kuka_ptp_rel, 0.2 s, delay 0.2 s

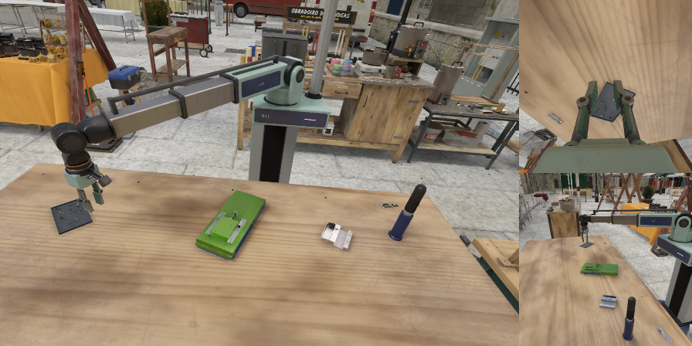R joints 45 85 198 198 1 -85 -114, 654 -602 98, 1 1 -100, 93 -36 1, 27. Torso joints 670. Base. Camera 1267 -113 686, -82 3 -57, -2 100 8

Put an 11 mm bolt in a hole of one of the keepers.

SET_base({forward -1.0, left -35.7, turn_left 0.08})
